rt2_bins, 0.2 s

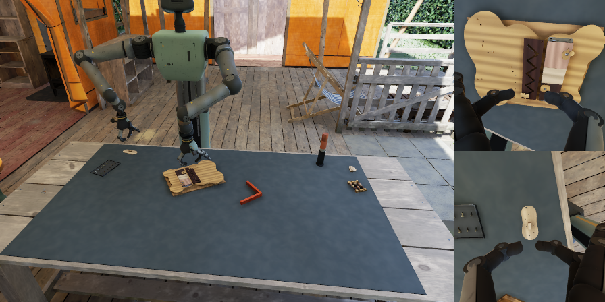R 257 -355 98, -2 0 -100, -97 25 2, 18, tips 0 -19 129, 23 103 129, 0 17 131, -23 103 129. L 496 115 99, -4 5 -100, 50 -87 -7, 44, tips 0 32 129, 23 -102 129, 0 -30 131, -23 -102 129. Base. Camera 1807 455 987, -85 -9 -52, -11 99 0

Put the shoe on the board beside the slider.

0 128 129 121 128 128 128 217 128 128 128 128 128 128 128 128 128 128 128 128 128 128 128 128 128 128 165 128 128 128 128 128 128 128 128 128 128 128 128 128 128 128
